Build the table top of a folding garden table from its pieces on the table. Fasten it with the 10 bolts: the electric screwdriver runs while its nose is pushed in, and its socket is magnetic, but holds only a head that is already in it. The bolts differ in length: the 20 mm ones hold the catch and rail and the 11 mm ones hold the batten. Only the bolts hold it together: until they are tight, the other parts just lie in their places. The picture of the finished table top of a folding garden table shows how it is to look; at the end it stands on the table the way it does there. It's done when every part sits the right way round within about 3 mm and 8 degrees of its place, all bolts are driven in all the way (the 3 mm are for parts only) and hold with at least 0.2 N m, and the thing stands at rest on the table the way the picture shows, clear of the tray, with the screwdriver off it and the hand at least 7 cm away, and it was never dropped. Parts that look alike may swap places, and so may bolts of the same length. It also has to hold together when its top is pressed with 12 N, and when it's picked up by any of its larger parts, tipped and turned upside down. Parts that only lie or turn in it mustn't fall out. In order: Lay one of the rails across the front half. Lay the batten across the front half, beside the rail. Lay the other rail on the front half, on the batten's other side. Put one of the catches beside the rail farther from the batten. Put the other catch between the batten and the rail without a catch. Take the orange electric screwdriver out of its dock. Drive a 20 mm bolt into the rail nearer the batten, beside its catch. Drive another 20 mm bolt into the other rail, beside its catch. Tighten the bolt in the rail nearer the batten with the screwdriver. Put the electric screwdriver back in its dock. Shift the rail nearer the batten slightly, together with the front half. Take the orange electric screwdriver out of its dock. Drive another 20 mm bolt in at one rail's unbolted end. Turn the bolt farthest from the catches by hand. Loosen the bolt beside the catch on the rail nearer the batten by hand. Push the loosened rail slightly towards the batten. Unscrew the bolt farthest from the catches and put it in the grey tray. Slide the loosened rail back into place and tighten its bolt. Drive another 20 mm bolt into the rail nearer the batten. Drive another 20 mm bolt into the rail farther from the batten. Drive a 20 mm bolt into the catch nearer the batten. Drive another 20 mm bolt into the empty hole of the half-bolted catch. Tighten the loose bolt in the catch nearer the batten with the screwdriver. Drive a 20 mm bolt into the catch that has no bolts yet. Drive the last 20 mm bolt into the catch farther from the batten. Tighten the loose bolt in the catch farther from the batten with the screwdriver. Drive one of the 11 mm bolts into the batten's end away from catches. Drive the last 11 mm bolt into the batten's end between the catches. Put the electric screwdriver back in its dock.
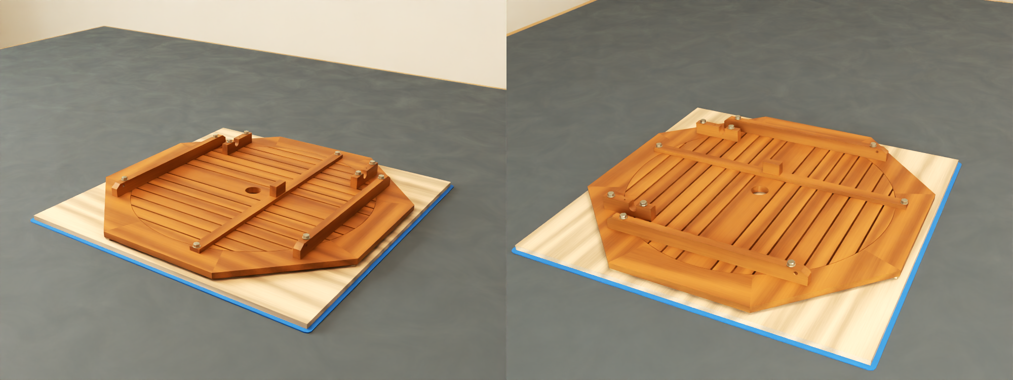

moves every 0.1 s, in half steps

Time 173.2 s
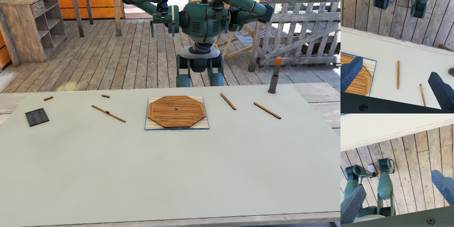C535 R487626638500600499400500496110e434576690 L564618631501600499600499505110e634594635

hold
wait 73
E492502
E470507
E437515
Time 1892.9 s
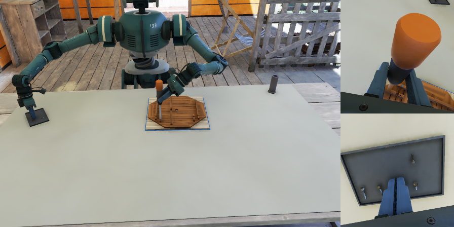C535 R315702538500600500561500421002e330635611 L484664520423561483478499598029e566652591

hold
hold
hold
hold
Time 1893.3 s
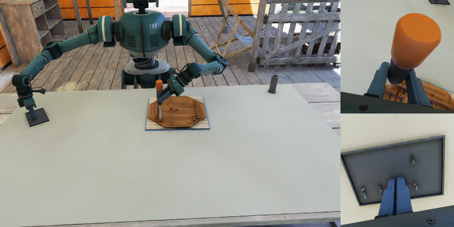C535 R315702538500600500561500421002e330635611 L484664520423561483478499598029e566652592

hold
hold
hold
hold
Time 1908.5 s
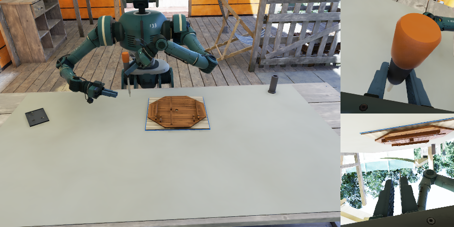C535 R427671543596524486511515598012e340659616 L445637539423561484479499598029e548642573

R404512501474496535500 L522506491
R404510501476496537500 L543510486
R404510501478494535500 L559512481
R404514499478492535500 L569512477
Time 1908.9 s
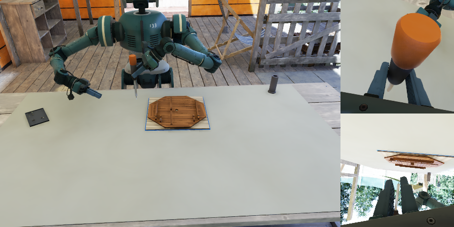C535 R406673543587546483501534594012e331645621 L455639536423561484479499598029e554643577

R402516497480492537500 L573512473
R400516497484492537500 L575516472
R400514499486490537500 L577518472500498500500
R402514499486490537500 L575522476
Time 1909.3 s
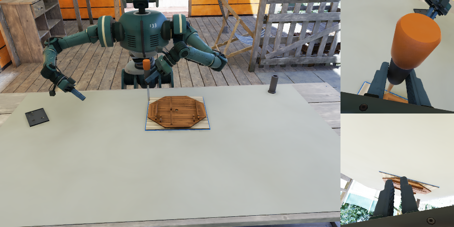C535 R384677542572567481483543589012e327632624 L472643530423561483478499598029e564644584

R400512499488490537500 L569526479
R398512499492488538500 L557534483
R398514501494488538500 L545542484
R398516503496490536500 L529544489
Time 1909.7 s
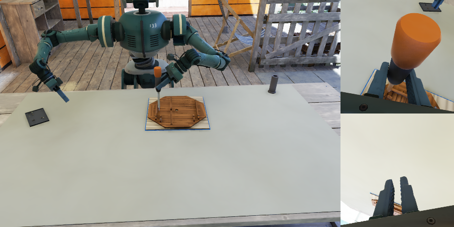C535 R361680542553583482464541584012e325621625 L483651526423561483478499598029e569646591

R396518505498490536500 L516538495
R396518503500490534500 L504524498
R398518503502490534500 L500512500
R400520503504490532500
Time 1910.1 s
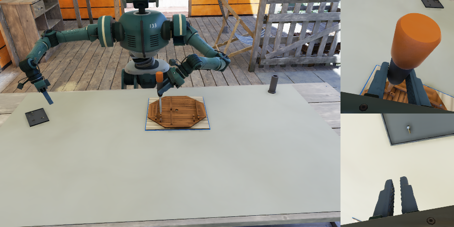C535 R338683543531594486448530580012e325621625 L484656526423561483478499598029e570648593

R400522503506490532500
R402526499509492530500
R404528497511492529500
R414534500511494527500
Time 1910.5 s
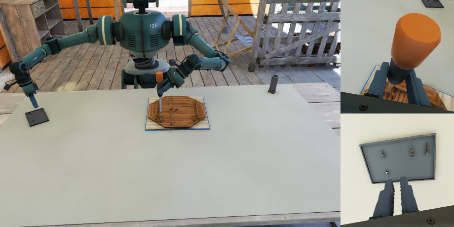C535 R317689543511599494439512578012e327631620 L484656526423561483478499598029e570648593

R430538501511494523500
R452538500507496516500
R474536499506498510500
R488526499
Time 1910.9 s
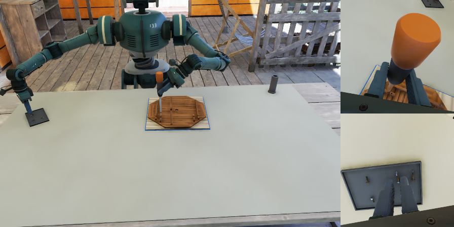C535 R307696544501600500436501577012e330636615 L484656526423561483478499598029e570648593

R496514500
R500506500
hold
R502500498 L500500500
hold
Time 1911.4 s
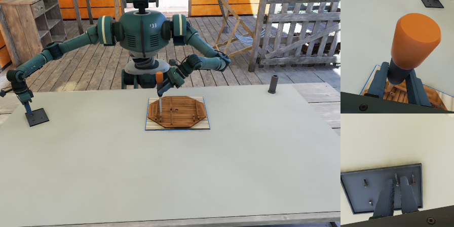C535 R307697543501600499436501577012e330637615 L484656526423561483478499598029e570648593

hold
hold
hold
hold
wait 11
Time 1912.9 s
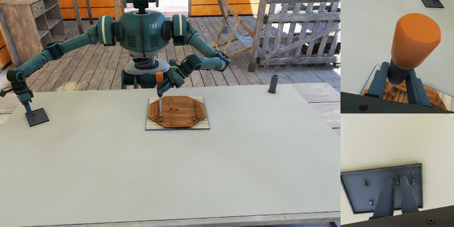C535 R307697543501600499436501577012e330637615 L484656526423561483478499598029e570649593

hold
hold
hold
hold
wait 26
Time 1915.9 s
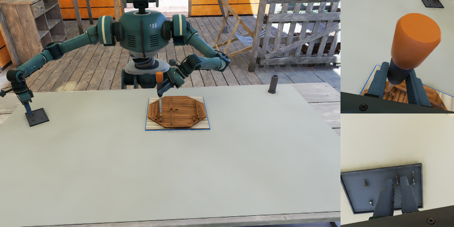C535 R307697543501600499436501577012e330637615 L484656526423561483478499598029e570649593

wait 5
R500504500500502502500 L500500504
R498508500500506502500 L500502508
R498510500500508500500 L500502510
R498512498500508500500 L498502510
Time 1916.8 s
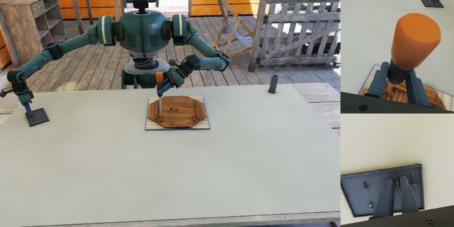C535 R307699543500600499439501579012e330638614 L484657527423561483478499598029e570649594

R498510498 L498504510
R498510500500502502500 L500504510
R500510502 L500504506
R502510500 L498504504
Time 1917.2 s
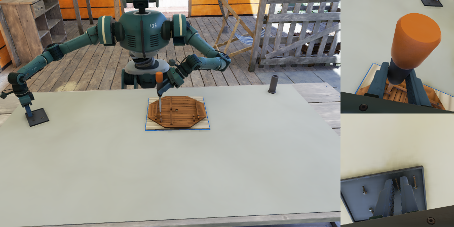C535 R307701543499600499441500580012e331639614 L484658529423561483478499598029e571649595

R500510500
R500510500
R500500500
hold
hold
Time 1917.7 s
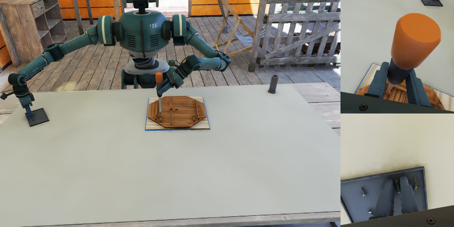C535 R307702543499600499441500580012e331639614 L484658529423561483478499598029e571649595

hold
hold
R500500500500500500488
hold
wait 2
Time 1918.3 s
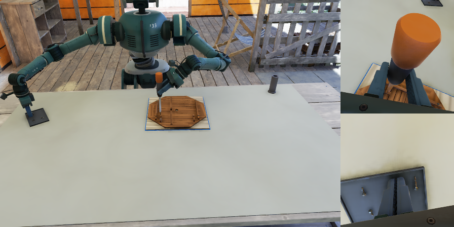C535 R307702543499600499441500580002e331639614 L484658529423561483478499598029e571649595

hold
hold
hold
hold
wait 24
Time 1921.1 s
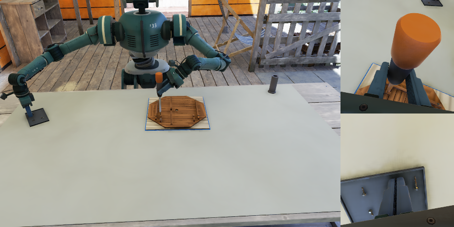C535 R307702543499600499441500580002e331639614 L484658529423561483478499598029e571649595

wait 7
L500500500
L500502500
L500506500
L500506500
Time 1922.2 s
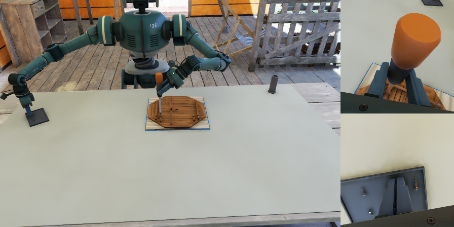C535 R307702543499600499441500580002e331639614 L484659529423561483478499598029e571650595

L500508500
L502508502
L502510502
L500498500
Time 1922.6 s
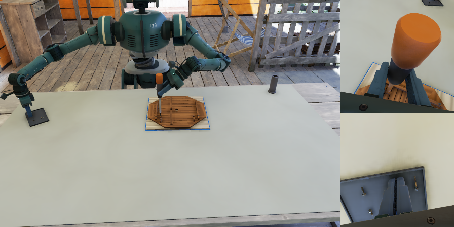C535 R307702543499600499441500580002e331639614 L484660529422561483478499598029e571650596

hold
hold
hold
hold
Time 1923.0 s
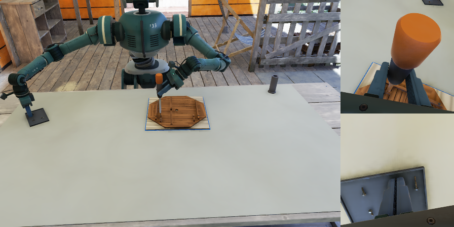C535 R307702543499600499441500580002e331639614 L484660529423561483478499598029e571650596

hold
hold
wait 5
L500498500
L500496500
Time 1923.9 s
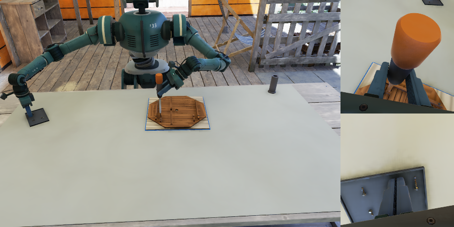C535 R307702543499600499441500580002e331639614 L484660529423561483478499598029e571650596

L500494500
L500494500
L502494500
hold
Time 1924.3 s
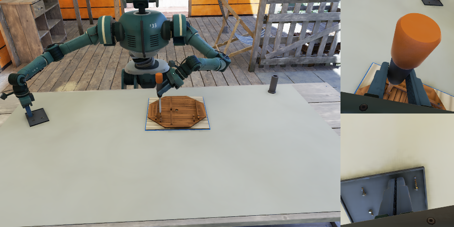C535 R307702543499600499441500580002e331639614 L484659529423561483478499598029e571650595

hold
hold
hold
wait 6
L500500500
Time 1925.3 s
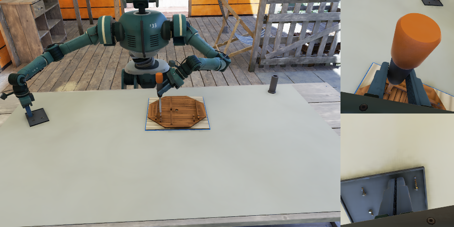C535 R307702543499600499441500580002e331639614 L484659529423561483478499598029e571650595

L500502500
L500506500
L500506502
L500506502
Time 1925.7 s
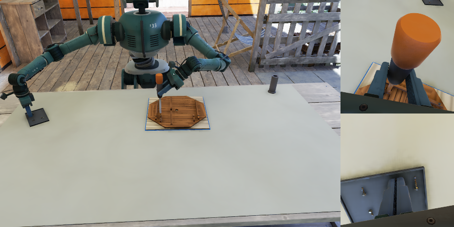C535 R307702543499600499441500580002e331639614 L484660529423561483478499598029e571650596

L500508500
L500510500
L500508500
L500508500
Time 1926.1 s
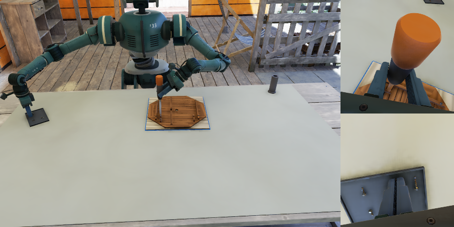C535 R307702543499600499441500580002e331639614 L484662529423561483478499598029e571651596

L500506500
L500506500
L500506500
L500508500
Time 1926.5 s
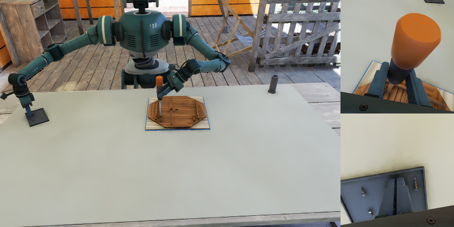C535 R307702543499600499441500580002e331639614 L484663529423561483478499598029e571651597

L500498500
hold
hold
hold
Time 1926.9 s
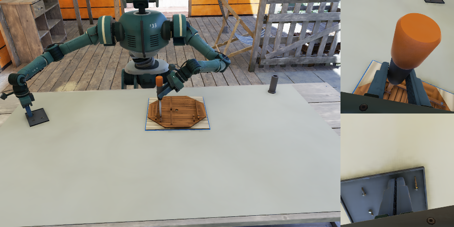C535 R307702543499600499441500580002e331639614 L484663529423561484478499598029e571651596

hold
hold
hold
hold
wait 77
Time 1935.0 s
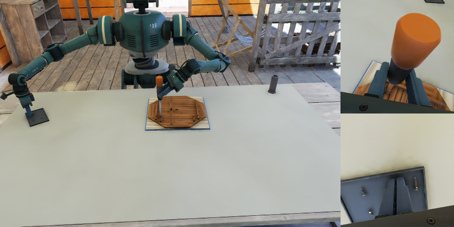C535 R307702543499600499441500580002e331639614 L484663529423561483478499598029e571651596

L500500500
L500506500
L500510500
L500512500
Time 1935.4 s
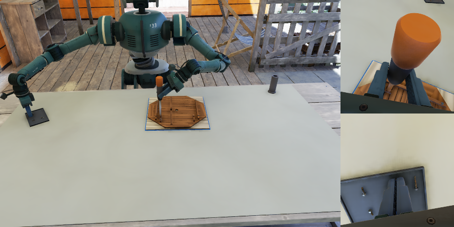C535 R307702543499600499441500580002e331639614 L484663529422561483478499598029e571651597

L500512500
hold
L500510500
hold
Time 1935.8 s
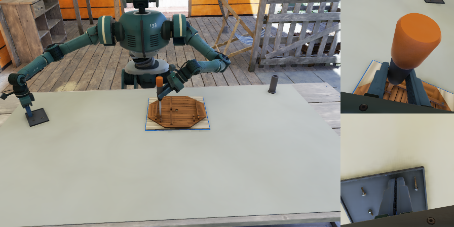C535 R307702543499600499441500580002e331639614 L484664529422561483478499598029e571652597

L500512500
hold
hold
hold
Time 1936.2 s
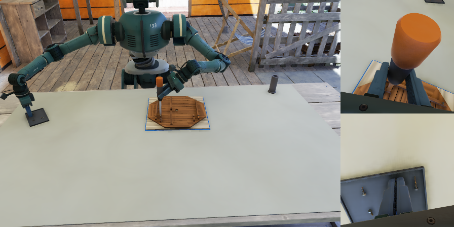C535 R307702543499600499441500580002e331639614 L484664529422561483478499598029e571652597

hold
hold
L500512500
hold
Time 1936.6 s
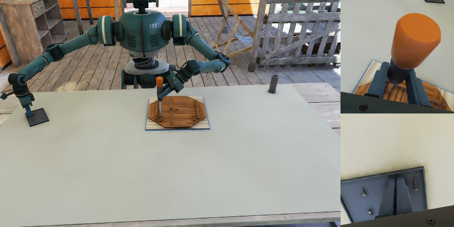C535 R307702543499600499441500580002e331639614 L484664529422561483478499598029e571652597

hold
hold
hold
hold
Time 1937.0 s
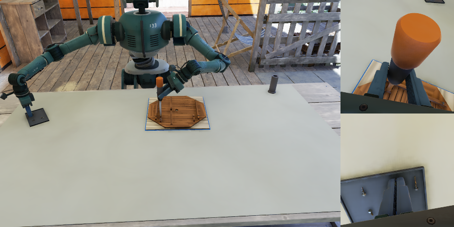C535 R307702543499600499441500580002e331639614 L484664529422561483478499598029e571652597

hold
hold
hold
hold
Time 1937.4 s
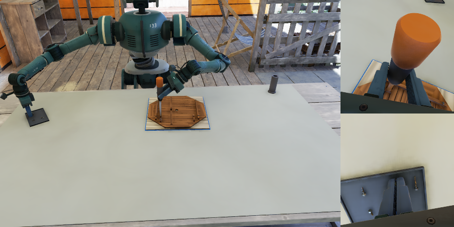C535 R307702543499600499441500580002e331639614 L484664529422561483478499598029e571652597

hold
hold
hold
hold
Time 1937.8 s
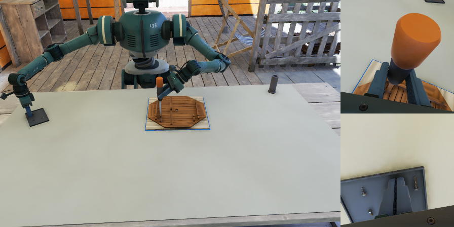C535 R307702543499600499441500580002e331639614 L484664529422561483478499598029e571652597

hold
hold
hold
hold
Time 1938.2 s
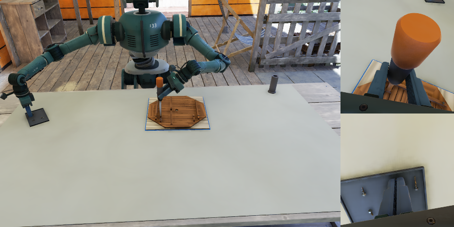C535 R307702543499600499441500580002e331639614 L484664529422561483478499598029e571652597

hold
hold
hold
hold
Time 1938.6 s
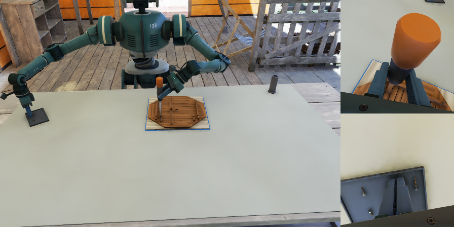C535 R307702543499600499441500580002e331639614 L484664529422561483478499598029e571652597

hold
hold
hold
hold
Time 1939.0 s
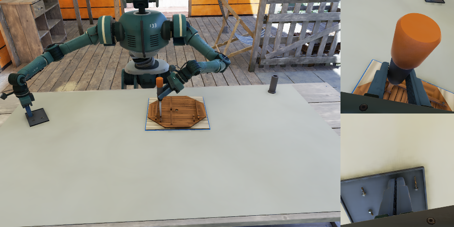C535 R307702543499600499441500580002e331639614 L484664529422561483478499598029e571652597

hold
hold
hold
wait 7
L498510500
